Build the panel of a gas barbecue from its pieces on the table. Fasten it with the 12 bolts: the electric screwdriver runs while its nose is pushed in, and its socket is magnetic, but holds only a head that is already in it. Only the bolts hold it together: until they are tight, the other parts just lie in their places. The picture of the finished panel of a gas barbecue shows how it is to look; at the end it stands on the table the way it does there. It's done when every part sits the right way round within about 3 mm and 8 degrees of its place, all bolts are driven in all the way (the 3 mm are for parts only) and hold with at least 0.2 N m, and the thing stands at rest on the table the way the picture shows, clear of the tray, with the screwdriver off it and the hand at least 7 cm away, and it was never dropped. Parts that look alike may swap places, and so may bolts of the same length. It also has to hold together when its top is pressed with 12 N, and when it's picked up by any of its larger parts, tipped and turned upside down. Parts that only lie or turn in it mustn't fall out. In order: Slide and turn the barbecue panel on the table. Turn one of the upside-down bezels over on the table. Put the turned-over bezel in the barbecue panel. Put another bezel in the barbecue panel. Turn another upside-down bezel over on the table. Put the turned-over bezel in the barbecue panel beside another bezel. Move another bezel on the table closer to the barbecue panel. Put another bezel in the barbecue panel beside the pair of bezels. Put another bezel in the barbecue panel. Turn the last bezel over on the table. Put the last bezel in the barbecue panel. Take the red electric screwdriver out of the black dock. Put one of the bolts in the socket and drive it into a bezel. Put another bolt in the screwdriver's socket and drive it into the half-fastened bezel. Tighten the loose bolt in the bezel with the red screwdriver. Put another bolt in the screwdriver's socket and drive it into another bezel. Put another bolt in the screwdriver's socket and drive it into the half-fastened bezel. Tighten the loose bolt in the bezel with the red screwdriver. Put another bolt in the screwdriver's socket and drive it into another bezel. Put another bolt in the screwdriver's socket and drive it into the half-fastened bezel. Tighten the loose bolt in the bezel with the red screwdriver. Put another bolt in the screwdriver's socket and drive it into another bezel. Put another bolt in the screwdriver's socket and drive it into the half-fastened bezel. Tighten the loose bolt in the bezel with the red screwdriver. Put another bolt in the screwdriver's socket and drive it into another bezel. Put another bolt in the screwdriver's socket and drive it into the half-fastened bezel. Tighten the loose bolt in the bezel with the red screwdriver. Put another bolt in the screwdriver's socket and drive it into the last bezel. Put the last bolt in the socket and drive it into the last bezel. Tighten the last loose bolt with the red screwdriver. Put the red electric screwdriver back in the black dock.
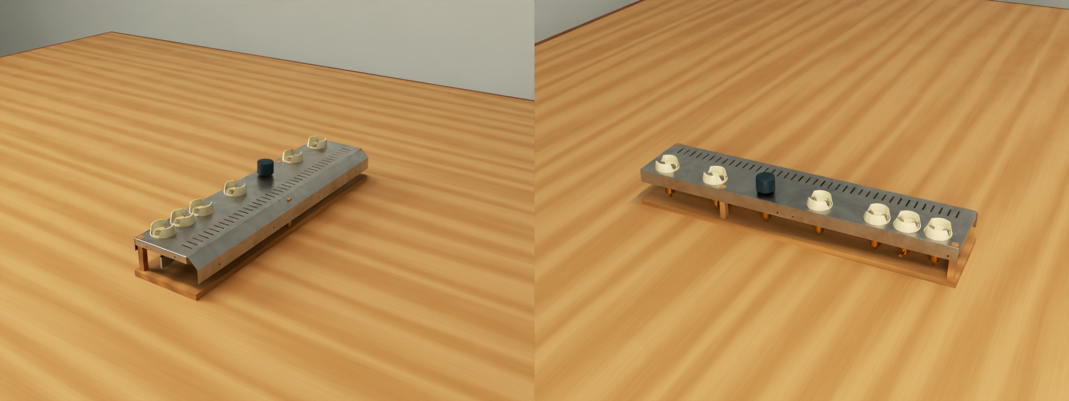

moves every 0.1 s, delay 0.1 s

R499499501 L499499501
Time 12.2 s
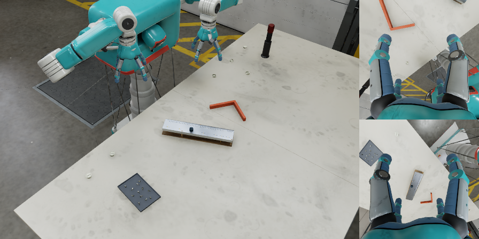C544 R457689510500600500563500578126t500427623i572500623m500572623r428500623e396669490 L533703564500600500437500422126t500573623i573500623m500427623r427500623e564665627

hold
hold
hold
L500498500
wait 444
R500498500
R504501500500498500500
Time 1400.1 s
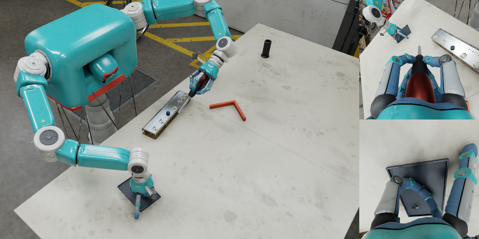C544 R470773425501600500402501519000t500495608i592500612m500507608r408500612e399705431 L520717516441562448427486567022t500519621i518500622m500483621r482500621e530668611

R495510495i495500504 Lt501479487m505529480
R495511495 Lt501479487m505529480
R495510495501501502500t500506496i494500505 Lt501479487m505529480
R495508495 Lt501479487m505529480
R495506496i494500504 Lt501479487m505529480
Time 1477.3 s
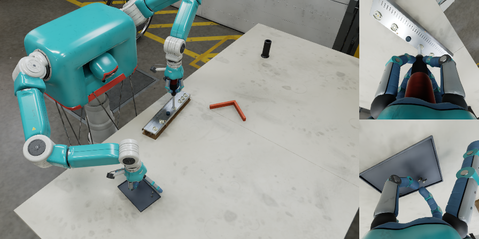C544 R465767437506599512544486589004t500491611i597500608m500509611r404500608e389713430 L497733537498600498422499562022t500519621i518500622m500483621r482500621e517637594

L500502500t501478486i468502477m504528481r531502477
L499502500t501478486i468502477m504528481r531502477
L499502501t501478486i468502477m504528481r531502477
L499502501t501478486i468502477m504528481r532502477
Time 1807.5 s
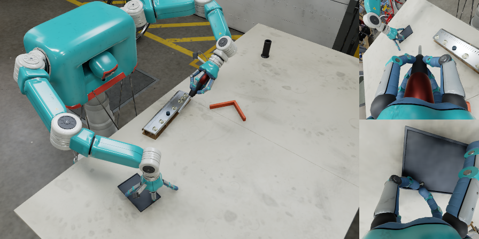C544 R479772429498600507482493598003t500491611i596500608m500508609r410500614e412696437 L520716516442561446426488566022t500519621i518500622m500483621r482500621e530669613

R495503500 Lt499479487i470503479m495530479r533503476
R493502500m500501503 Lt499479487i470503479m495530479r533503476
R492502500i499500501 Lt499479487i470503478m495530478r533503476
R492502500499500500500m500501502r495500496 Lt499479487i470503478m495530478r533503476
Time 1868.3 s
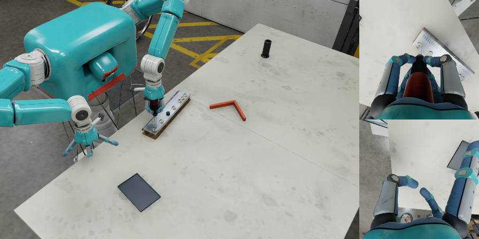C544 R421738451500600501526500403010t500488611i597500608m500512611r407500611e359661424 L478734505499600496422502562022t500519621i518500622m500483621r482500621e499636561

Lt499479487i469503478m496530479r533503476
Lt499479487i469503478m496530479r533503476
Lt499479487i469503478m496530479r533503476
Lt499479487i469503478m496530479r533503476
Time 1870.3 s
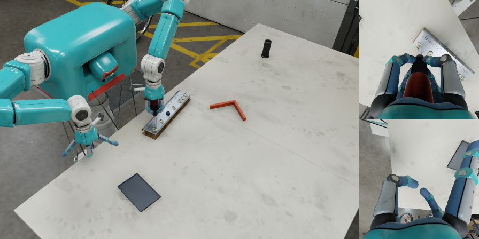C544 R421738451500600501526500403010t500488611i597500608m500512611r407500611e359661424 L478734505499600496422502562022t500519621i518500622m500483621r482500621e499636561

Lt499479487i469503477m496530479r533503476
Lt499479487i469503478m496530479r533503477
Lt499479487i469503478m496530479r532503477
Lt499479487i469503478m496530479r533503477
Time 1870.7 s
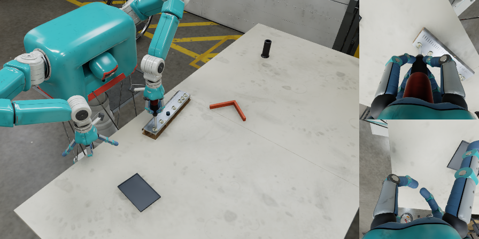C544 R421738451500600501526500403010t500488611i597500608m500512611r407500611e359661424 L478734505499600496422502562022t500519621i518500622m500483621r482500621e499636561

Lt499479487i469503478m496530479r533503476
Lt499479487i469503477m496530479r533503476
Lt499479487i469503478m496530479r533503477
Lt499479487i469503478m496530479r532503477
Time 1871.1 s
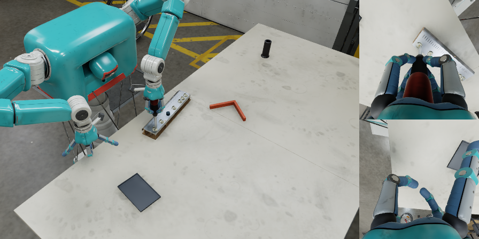C544 R421738451500600501526500403010t500488611i597500608m500512611r407500611e359661424 L478734505499600496422502562022t500519621i518500622m500483621r482500621e499636561

Lt499479487i469503478m496530479r533503477
Lt499479487i469503478m496530479r533503476
Lt499479487i469503477m496530479r533503476
Lt499479487i469503478m496530479r533503477
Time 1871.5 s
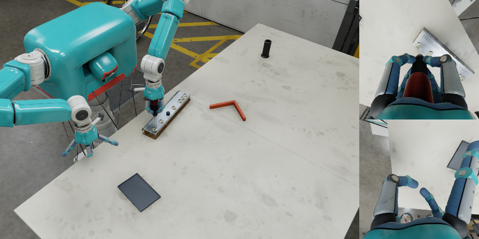C544 R421738451500600501526500403010t500488611i597500608m500512611r407500611e359661424 L478734505499600496422502562022t500519621i518500622m500483621r482500621e499636561

Lt499479487i469503478m496530479r532503477
Lt499479487i469503478m496530479r533503477
Lt499479487i469503477m496530479r533503476e504505500
Lt499479487i469503477m496530479r533503476e513513503
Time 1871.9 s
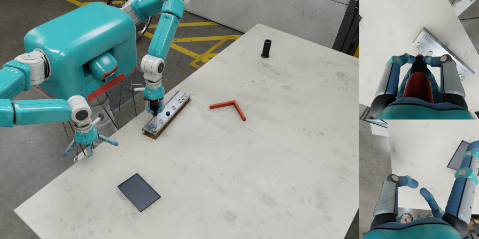C544 R421738451500600501526500403010t500488611i597500608m500512611r407500611e359661424 L478734505499600496422502562022t500519621i518500622m500483621r482500621e499636561

Lt499479487i469503478m496530479r532503477e521521505
Lt499479487i469503478m496530479r532503477e523526506
L500502501t499479487i469503477m496530479r533503476e522529506
Lt499479487i469503477m496530479r533503476e521530505
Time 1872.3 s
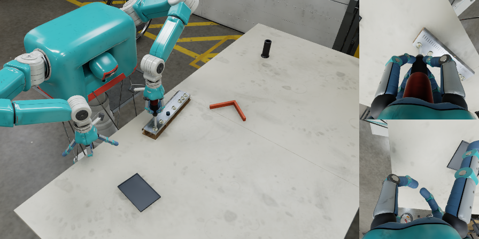C544 R422738451500600501526500403010t500488611i597500608m500512611r407500611e359661424 L478734505499600496422502562022t500519621i518500622m500483621r482500621e507644563

Lt499479487i469503478m496530479r532503477e519531504
L500501501t499479487i469503478m496530479r532503477e512524502
L499500500501500499500t499479487i469503477m496530479r533503476e505515500
L496499498503500497500t499479487i469503478m496530479r533503476
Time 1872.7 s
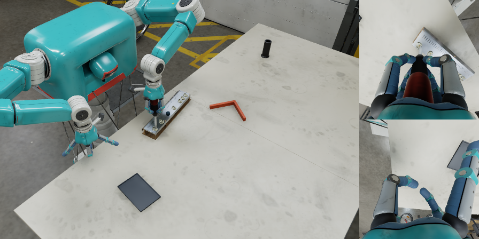C544 R422738451500600501526501403010t500488611i597500608m500512611r407500611e359661424 L478734505499600496422502562022t500519621i518500622m500483621r482500621e514655565

L493499496505500494500t499479487i469503478m496530479r533503476
L490500493507500492500t499479487i469503477m496530479r533503476
L487502491509500490500t499479487i469503477m496530479r533503476
L487503490510500489500t499479487i469503478m496530479r532503477
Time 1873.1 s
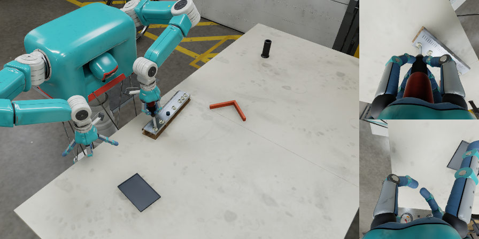C544 R422738451500600500526500403010t500488611i597500608m500512611r407500611e359661424 L475734503509600505422504563022t500519621i518500622m500483621r482500621e509655559

L487503490509500489500t499479487i469503478m496530479r532503477
L487504491509500490500t499479487i469503478m496530479r532503477
L489505492508500491500t499479487i469503478m496530479r532503477
L492504494506500493500t499479487i469503478m496530479r532503477
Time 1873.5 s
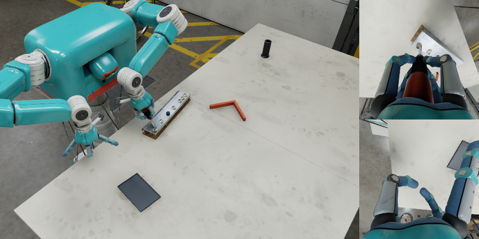C544 R422738451500600500526500403010t500488611i597500608m500512611r407500611e359661424 L470735499524595518423507563022t500519621i518500622m500483621r482500621e496656546

L495503497504500495500t499479487i469503477m496530479r532503477e488509490
L498501499t499479487i469503478m496530479r532503477
Lt499479487i469503478m496530479r533503477e503509499
L500499501t499479487i469503477m496530479r533503476
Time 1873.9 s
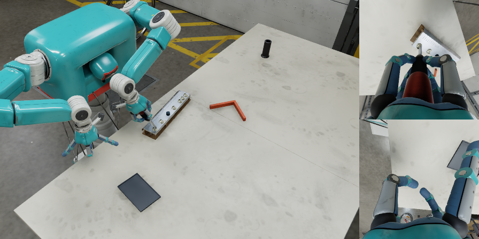C544 R422738451500600501526501403010t500488611i597500608m500512611r407500611e359661424 L469736497530593523424509564022t500519621i518500622m500483621r482500621e489659541

L500498501t499479487i469503477m496530479r532503477
L500496500t499479487i469503478m496530479r532503477
L499494500t499479487i469503477m496530479r533503476
L500492501499500501500t499478487i468503477m496530479r533503476
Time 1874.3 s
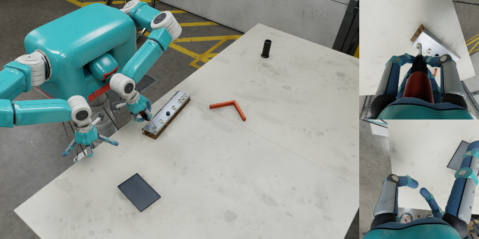C544 R422738451500600501526501403010t500488611i597500608m500512611r407500611e358661424 L469735497530593523424509564022t500519621i518500622m500483621r482500621e490660541

L501491502497500503500t499478487i468503477m496530479r533503476
L505491504494500506500t499479487i468503477m496530479r533503476
L508491507492500509500t499478487i468503477m496530479r533503476
L510492508491500511500t499478487i468503477m496530479r533503476
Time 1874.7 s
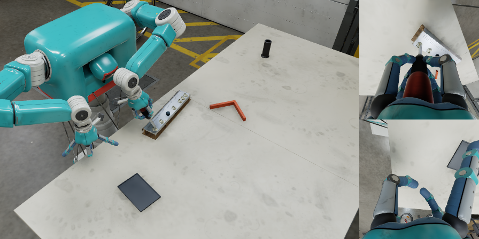C544 R422738451500600501526501403010t500488611i597500608m500512611r407500611e358661424 L470733498524596517423508563022t500519621i518500622m500483621r482500621e495658545

L510492508490500512500t499478487i468503477m496530479r533503476
L511493508490500512500t499478487i468503477m496530479r533503476
L510495509491500511500t499478487i468503477m496530479r533503476
L507497507493500508500t499478487i468503477m496530479r533503476
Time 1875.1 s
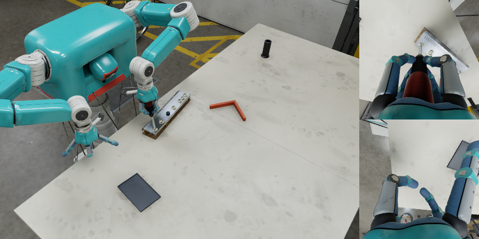C544 R422738451500600501526501403010t500488611i597500608m500512611r407500611e358661424 L475731501506600503422503563022t500519621i518500622m500483621r482500621e508658557

L504497504495500505500t499478487i468503477m496530479r533503476
L502497502497500503500t499478487i468503477m496530479r533503476
Lt499478487i468503477m496530479r533503476
Lt499478487i468503477m496530479r533503476
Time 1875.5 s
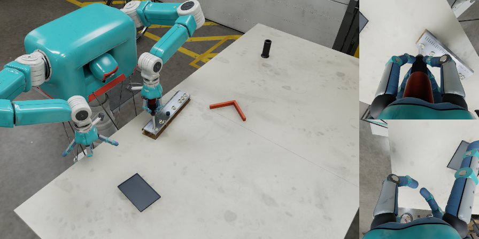C544 R422738451500600501526501403010t500488611i597500608m500512611r407500611e358661424 L476731503499600496422502562022t500519621i518500622m500483621r482500621e515659564

Lt499478487i468503477m496530479r533503476
Lt499478487i468503477m496530479r533503476
Lt499478487i468503477m496530479r533503476
Lt499478487i468503477m496530479r533503476
Lt499478487i468503477m496530479r533503476
Lt499478487i468503477m496530479r533503477
Lt499478487i468503477m496530479r533503477
Lt499478487i468503477m496530479r533503477
Lt499478487i468503477m496530479r533503476
Lt499478487i468503477m496530479r533503476
Lt499478487i468503477m496530479r533503476
Lt499478487i468503477m496530479r533503476
Lt499478487i468503477m496530479r533503477
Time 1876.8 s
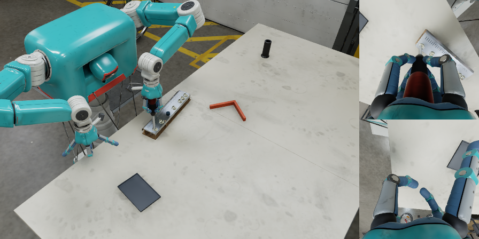C544 R422738451500600501526501403010t500488611i597500608m500512611r407500611e358661424 L476731503499600496422502562022t500519621i518500622m500483621r482500621e515659564

Lt499478487i468503477m496530479r533503477
Li468503477m496530479r533503476
Li468504477m496530479r533503476
Li468504477m496530479r533503476
Lt499478487i468504477m496530479r533503477
Lt499478487i468504477m496530479r533503477
Li468504477m496530479r533503476
Li468504477m496530479r533503476
Li468504477m496530479r533503476
Li468504477m496530479r533503476
Li468504477m496530479r533503476
Lt499478487i468504477m496530479r533503477
Lt499478487i468504477m496530479r533503477
Li468504477m496530479r533503476
Li468504477m496530479r533503476
Li468504477m496530479r533503476
Li468504477m496530479r532503476
Li468504477m496530479r532504476
Lt499478487i468504477m496530479r532504477
Lt499478487i468504477m496530479r532504477
Lt499478487i468504477m497530479r532504477
Li468504477m497530479r532504476
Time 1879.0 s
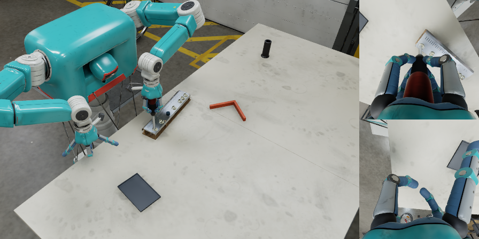C544 R422738451500600501526501403010t500488611i597500608m500512611r407500611e358661424 L476731503499600496422502562022t500519621i518500622m500483621r482500621e515659564

Li468504477m497530479r532504476
Lt499478487i468504477m497530479r532504477
Lt499478487i468504477m497530479r532504477
Lt499478487i468504477m497530479r532504477
Li468504477m497530479r532504476
Li468504477m497530479r532504476
Li468504477m497530479r532504477
Li468504477m497530479r532504477
Li468504477m497530479r532504477
Li468504477m497530479r532504476
Li468504477m497530479r532504476
Li468504477m497530479r532504477
Li468504477m497530479r532504477
L500498501500500501500i468504477m497530479r532504477
Li468504477m497530479r532504477
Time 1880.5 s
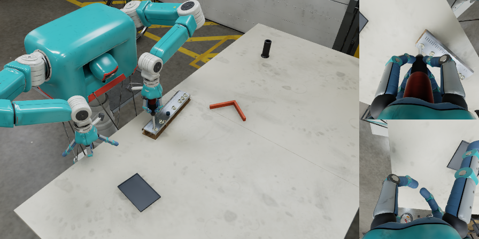C544 R422738451500600501526501403010t500488611i597500608m500512611r407500611e358661424 L476731503499600496422502562022t500519621i518500622m500483621r482500621e515659564

L500499501i468504477m497530479r532504477
Li468504477m497530479r532504477
L499499500i468504477m497530479r532504477
L499499500i468504477m497530479r532504477
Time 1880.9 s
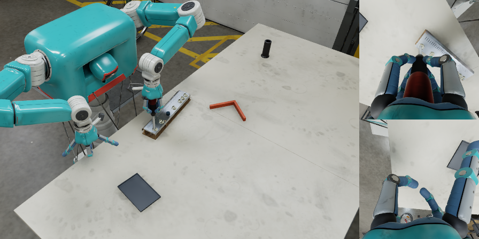C544 R422738451500600501526501403010t500488611i597500608m500512611r407500611e358661424 L477731503498600496422501562022t500519621i518500622m500483621r482500621e515660564

L500500501i468504477m497530479r532504477
Li468504477m497530479r532504477
L499499501i468504477m497530479r532504477
Li468504477m497530479r532504477
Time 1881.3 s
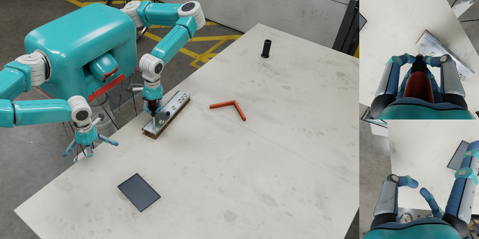C544 R422738451500600501526501403010t500488611i597500608m500512611r407500611e358661424 L477732503498600496422501562022t500519621i518500622m500483621r482500621e515660564

Li468504477m497530479r532504477
Li468504477m497530479r532504477
Li468504477m497530479r532504477
Li468504477m497530479r532504477
Li468504477m497530479r532504477
Li468504477m497530479r532504477
Li468504477m497530479r532504477
Li468504477m497530479r532504477
Lt499478486i468504477m497530479r532504477
L499499501i468504477m497530479r532504477
Li468504477m497530479r532504477
